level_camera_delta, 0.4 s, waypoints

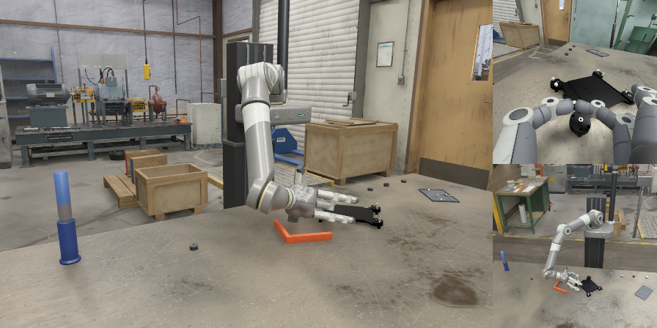R 244 376 1087, 71 30 63, 68 -7 -73, 1, tips 0 -14 158, 30 106 171, 0 10 160, -30 105 171. Base. Camera 426, 0 22 98, 100 0 0

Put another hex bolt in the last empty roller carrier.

R494506494496500503499t500503498i500500500m500496498
